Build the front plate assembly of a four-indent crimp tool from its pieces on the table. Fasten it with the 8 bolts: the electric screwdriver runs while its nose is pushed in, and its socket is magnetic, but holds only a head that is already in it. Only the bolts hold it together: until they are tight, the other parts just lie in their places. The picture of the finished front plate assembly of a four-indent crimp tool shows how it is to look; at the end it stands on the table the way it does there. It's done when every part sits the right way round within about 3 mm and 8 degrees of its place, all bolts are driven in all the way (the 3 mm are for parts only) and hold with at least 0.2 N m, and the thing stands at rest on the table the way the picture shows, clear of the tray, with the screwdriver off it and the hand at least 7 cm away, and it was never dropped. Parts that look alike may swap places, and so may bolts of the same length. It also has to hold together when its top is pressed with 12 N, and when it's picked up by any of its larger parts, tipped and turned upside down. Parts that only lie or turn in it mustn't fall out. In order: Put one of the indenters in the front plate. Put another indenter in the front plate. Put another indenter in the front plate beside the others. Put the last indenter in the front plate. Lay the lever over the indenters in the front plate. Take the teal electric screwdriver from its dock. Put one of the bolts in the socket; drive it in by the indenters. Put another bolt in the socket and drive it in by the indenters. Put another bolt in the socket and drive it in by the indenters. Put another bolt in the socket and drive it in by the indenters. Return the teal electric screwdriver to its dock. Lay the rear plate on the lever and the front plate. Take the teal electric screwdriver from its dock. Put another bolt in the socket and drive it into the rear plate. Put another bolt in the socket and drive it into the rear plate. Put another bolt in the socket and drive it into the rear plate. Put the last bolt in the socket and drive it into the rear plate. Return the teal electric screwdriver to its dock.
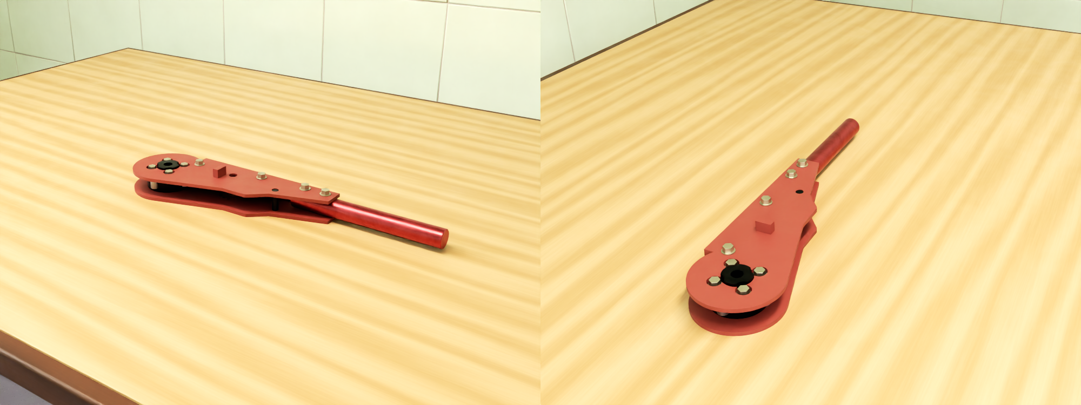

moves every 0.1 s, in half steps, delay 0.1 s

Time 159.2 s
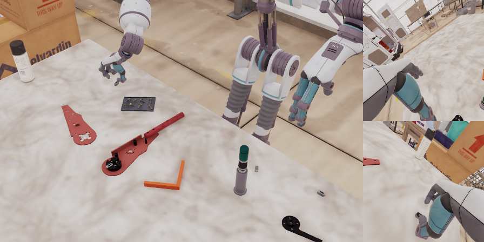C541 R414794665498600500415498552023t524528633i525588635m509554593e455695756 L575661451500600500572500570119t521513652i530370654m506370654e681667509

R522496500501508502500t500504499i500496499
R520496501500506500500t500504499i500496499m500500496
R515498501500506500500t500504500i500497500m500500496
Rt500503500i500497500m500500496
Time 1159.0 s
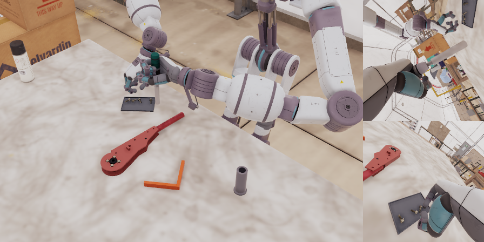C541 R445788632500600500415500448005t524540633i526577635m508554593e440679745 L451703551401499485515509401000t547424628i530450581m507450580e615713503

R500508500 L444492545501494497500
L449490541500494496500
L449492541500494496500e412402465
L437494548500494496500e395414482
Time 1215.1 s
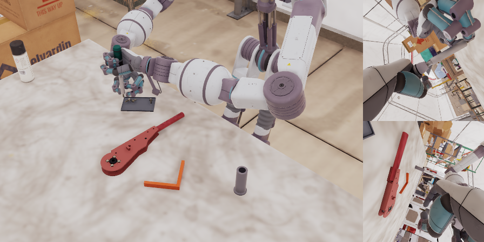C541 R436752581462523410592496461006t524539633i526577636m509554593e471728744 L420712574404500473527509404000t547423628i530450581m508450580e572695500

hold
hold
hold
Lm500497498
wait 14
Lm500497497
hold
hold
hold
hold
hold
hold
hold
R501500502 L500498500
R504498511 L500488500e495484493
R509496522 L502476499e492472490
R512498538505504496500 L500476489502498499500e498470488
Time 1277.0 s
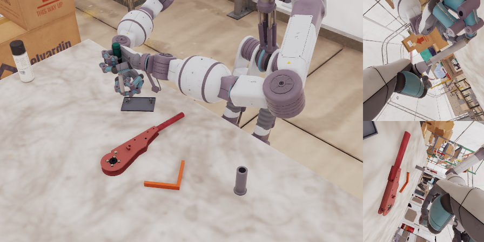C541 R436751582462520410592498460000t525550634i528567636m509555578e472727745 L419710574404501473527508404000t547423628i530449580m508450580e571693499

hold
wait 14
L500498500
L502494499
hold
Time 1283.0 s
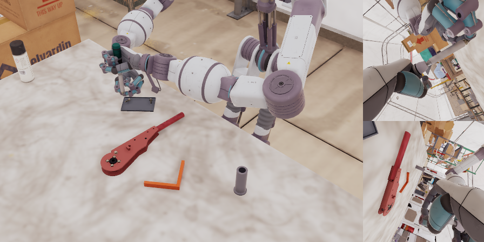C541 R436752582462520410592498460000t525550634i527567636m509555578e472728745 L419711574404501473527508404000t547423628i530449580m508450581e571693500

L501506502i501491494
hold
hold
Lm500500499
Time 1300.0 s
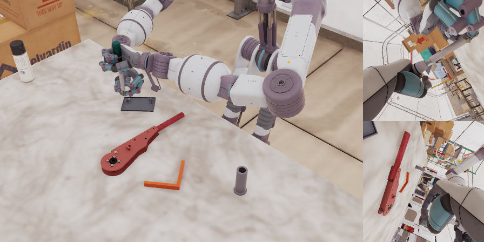C541 R436751582462520410592498460000t525549634i528567636m509555578e471727745 L419708574404500473527508404000t547423628i530449580m508450580e571692499

hold
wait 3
Li502493493
hold
hold
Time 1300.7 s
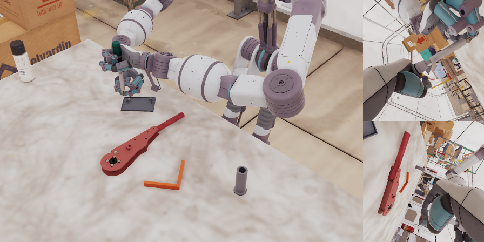C541 R436751582462520410592498460000t525549634i528567636m509555578e471727745 L419708574404500473527508404000t547423628i530449580m507450580e571692499

Lm501499499
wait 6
Lm499500499
Ri505478481
hold
Li500492494
hold
hold
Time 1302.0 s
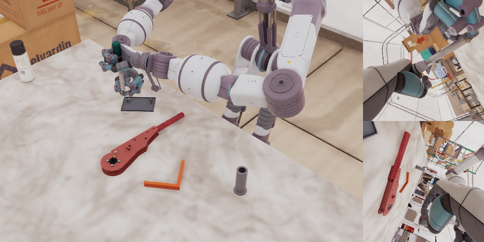C541 R436751582462520410592498460000t525549634i528567636m509555578e471727745 L419708574404500473527508404000t547423628i530449580m507450580e571692499

hold
hold
hold
Rt502516493 Lm501499499
Li502492494
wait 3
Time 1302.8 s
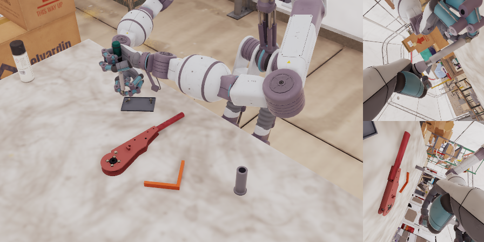C541 R436751582462520410592498460000t525549634i528567636m509555578e471727745 L419708574404500473527508404000t547423628i530448580m508450580e571692499

Lm500500499
hold
Li501493493
hold
Lm499500499
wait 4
Ri505478480
R502498499504500499500 L500498500
R502498499507500497500 L497496499i500492494
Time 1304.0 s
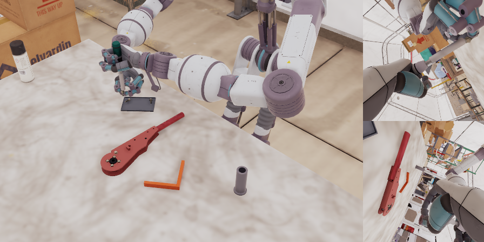C541 R436751582462521410592498460000t525549634i528567636m509555578e471727745 L419708574404500473527508404000t547423628i530449580m507450580e571692499

R500496500510500498500 L495494498
R499498503510500498500 L495496498m501499499
L497500499
R501500502504500499500 L500504500
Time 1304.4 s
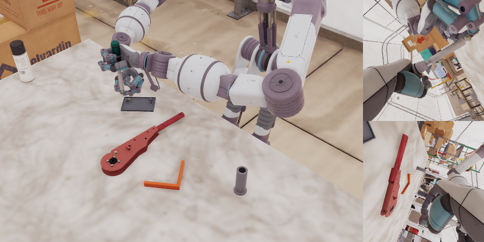C541 R436751582462527412592499460000t525549634i528567636m509555578e465721746 L418708574404500473527508404000t547423628i529448580m508450580e570692499

hold
R500498500
L500500500i502493493
hold
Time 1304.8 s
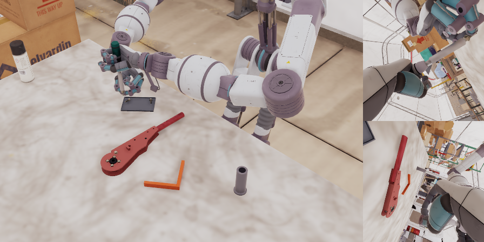C541 R436751582462528412592499460000t525549634i528567636m509555578e465720746 L418708574404500473527508404000t547423628i530448580m508450580e571692500

hold
Lm499500500
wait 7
Li500492494m501499499
hold
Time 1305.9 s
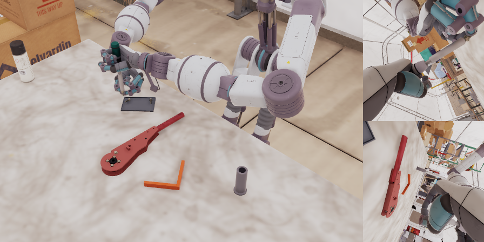C541 R436751582462528412592499460000t525549634i528567636m509555578e465720746 L418709574404500473527508404000t547423628i530449580m507450580e571692500

hold
hold
Lm500500499
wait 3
Li502493493
hold
Lm499500499
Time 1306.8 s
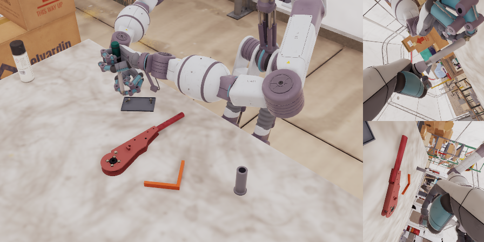C541 R436751582462528412592499460000t525549634i528567636m509555578e465720746 L418709574404500473527508404000t547423628i530449580m508450580e571692500

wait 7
Li500492494m501500499
hold
hold
hold
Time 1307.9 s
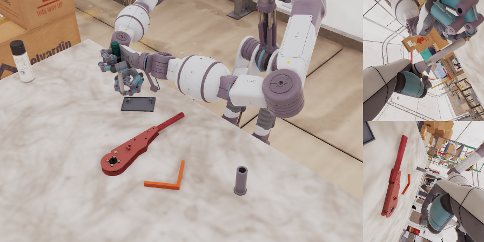C541 R436751582462528412592499460000t525549634i528567636m509555578e465720746 L418709574404500473527508404000t547423628i529448580m508450580e571692500

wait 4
Li502493493
hold
Lm499499499
hold
hold
hold
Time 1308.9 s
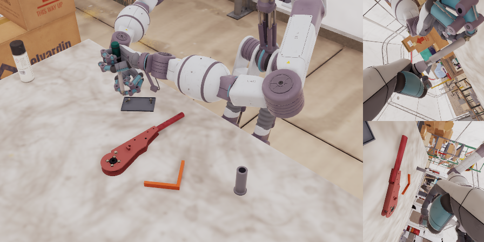C541 R436751582462528412592499460000t525549634i528567636m509555578e465720746 L418709574404500473527508404000t547423628i530449580m507450580e571692500

hold
hold
Li500492494
hold
Lm501500500
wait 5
Li502493493
hold
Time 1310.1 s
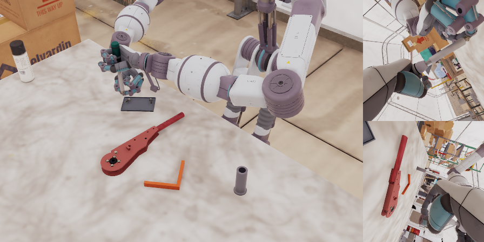C541 R436751582462528412592499460000t525549634i528567636m509555578e465720746 L418709574404500473527508404000t547423628i529448580m508450580e571692500

Lm499500499
hold
hold
Lm500499499
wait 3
Li500492494
hold
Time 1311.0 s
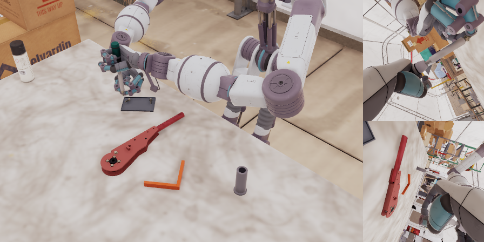C541 R436751582462528412592499460000t525549634i528567636m509555578e465720746 L418709574404500473527508404000t547423628i530449580m507450580e571692500

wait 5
Lm501500499
Li502493494
hold
hold
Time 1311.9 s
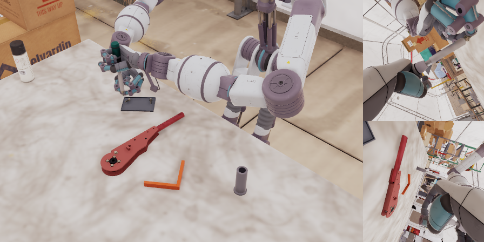C541 R436751582462528412592499460000t525549634i528567636m509555578e465720746 L418709574404500473527508404000t547423628i530449580m508450580e571692500

hold
Ri505477480
Lm499500499
L500500500
L501502502
L501504502i500492493
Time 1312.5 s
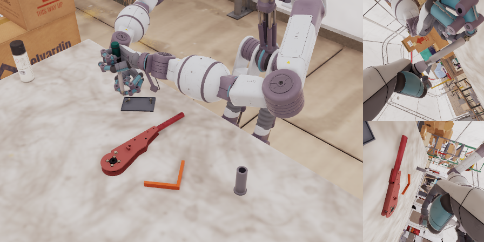C541 R436751582462528412592499460000t525549634i528567636m509555578e465720746 L418709574404500473527508404000t547423628i530449580m507450580e571693500

L500504500e498500501
Rt501515493e507510497 L500504500e500500500
L500504500e501500502
Le500500500
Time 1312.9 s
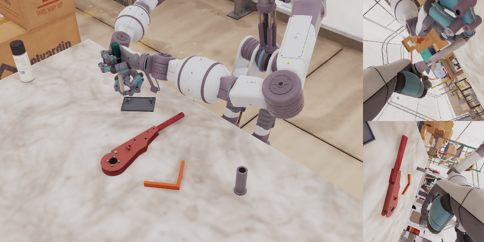C541 R436751582462528412592499460000t525549634i528567636m509555578e465721746 L418710574404501473527508404000t547423628i529449580m507450580e571694500

Le500498500
R500500500 Le500500500
Lm501499499e500498500
Le500500500
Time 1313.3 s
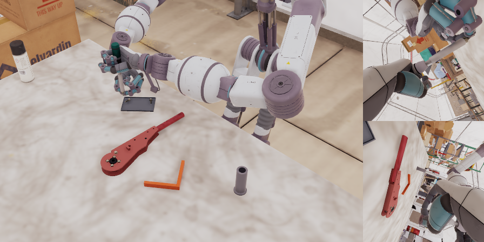C541 R436751582462528412592499460000t525549634i528567636m509555578e466721745 L418710574404501473527508404000t547423628i529449580m507450580e571693500

Le500500500
Li502493494e500498500
Le500500500
Le500500500
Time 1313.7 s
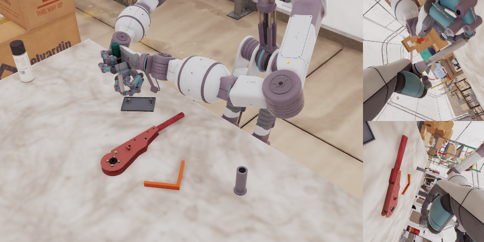C541 R436751582462528412592499460000t525549634i528567636m509555578e466721745 L418710574404501473527508404000t547423628i530449580m508450580e571693500

Le500502500
Le500500500
Lm499500499e500500500
Le500498500
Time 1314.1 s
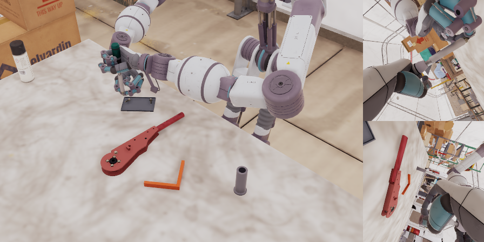C541 R436751582462528412592499460000t525549634i528567636m509555578e466721745 L418710574404501473527508404000t547423628i530449580m508450580e571694500

Le500498500
Le500500500
Le500502500
Li500492494m500499500e500500500
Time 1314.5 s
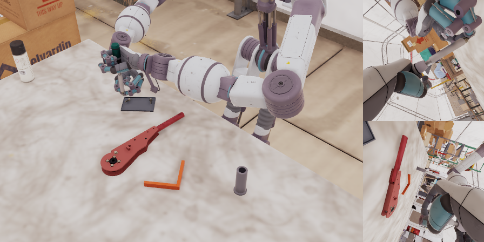C541 R436751582462528412592499460000t525549634i528567636m509555578e466721745 L418710574404501473527508404000t547423628i530449580m507450580e571694500

Le499498498
Le500498500
Le500500500
Le500498500
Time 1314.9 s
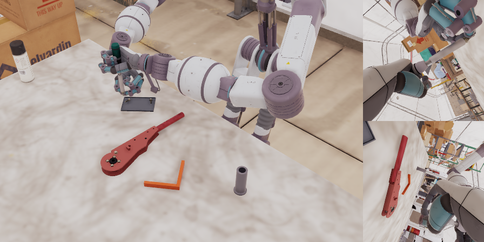C541 R436751582462528412592499460000t525549634i528567636m509555578e466721745 L418710574404501473527508404000t547423628i529448580m507450580e571694500

Le499500498
Le499498498
Li502493493m501500499e499498498
Le500496500
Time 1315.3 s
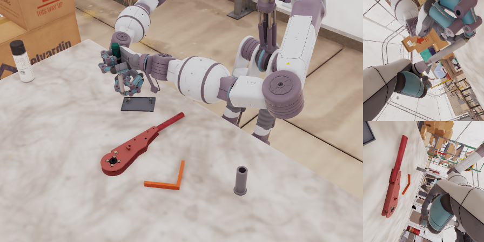C541 R436751582462528412592499460000t525549634i528567636m509555578e466721745 L418710574404501473527508404000t547423628i530448580m507450580e571694500

Le500498500
Le500498500
L501502502500500500500m500500499e500502500
L501504502e501504502
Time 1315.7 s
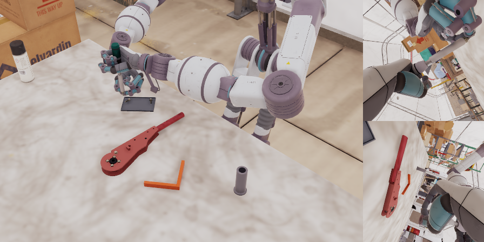C541 R436751582462528412592499460000t525549634i528567636m509555578e466721746 L418710574404501473527508404000t547423628i530449580m508450580e571694500

Le501506502
L500504500e501506502
L503506501m499500499e501508502
Ri505477479 L503504501e503508503
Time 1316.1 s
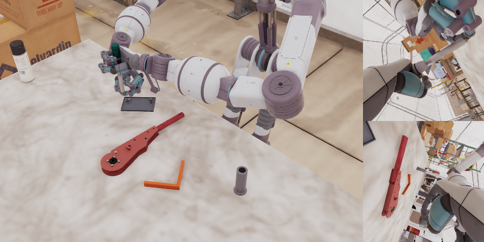C541 R436752582462528412592499460000t525549634i528567636m509555578e466722746 L418710574404501473527508404000t547423628i530449580m508450580e571694500

Le503508503
L500504500499500503500e501508504
Li500492493
L501504502
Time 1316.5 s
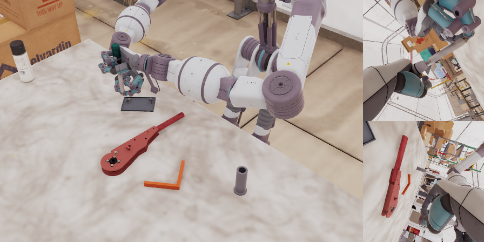C541 R436751582462528412592499460000t526549634i528567636m509555578e466722745 L418711574404501473527508404000t547423628i530449580m507450580e571694500

L501504502
hold
Lm501499499
L502506499
Li502493493
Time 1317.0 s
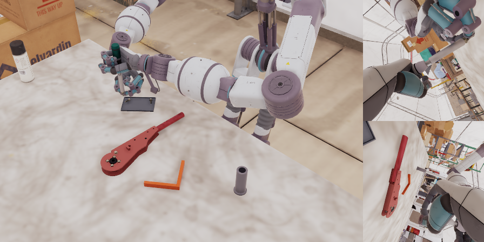C541 R436751582462528412592499460000t526549634i528567636m509555578e466722745 L418711574404501473527508404000t547423628i529448580m508450580e571694500

hold
hold
Rt499516493 L501506502
Rt501521486i502486492
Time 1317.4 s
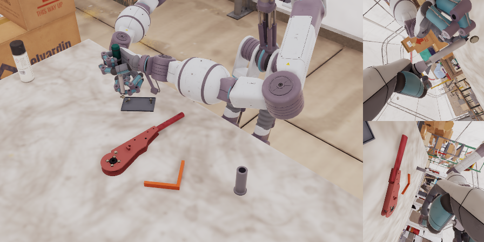C541 R436751582462528412592499460000t526548635i529563633m509555578e466721746 L418712574404500473527507404000t547423628i530449580m508450580e571695501

Ri503486492 L501502502i501492494
L501500502
Rt502519489
Rt501516490i502488493m500500501 Lm499500500
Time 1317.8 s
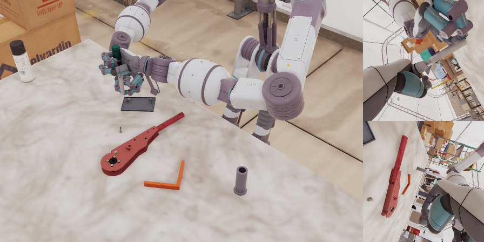C541 R436751582462528412592499460000t525550634i528564634m509555578e466721746 L418712574404500473527507404000t547423628i530449580m508450580e571696501

Rt501513492i502490495m500500502
Rt500511494i501493497m500500503
Rt500508496i500495498m500500503
R500500500t499505497i500498499m500499504
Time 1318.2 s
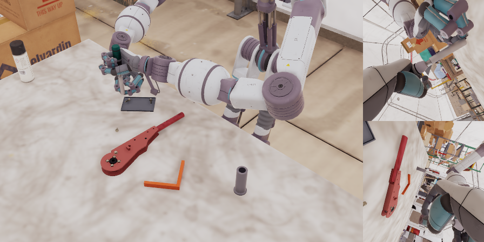C541 R436751582462528412592499460000t525550634i528564634m509555581e466721746 L418712574404500473527507404000t547423628i530449580m507450581e571696501

Rt499504497i500499500m500499504
Rm500499504
Rt500505497m499500504 Lm501500499
hold
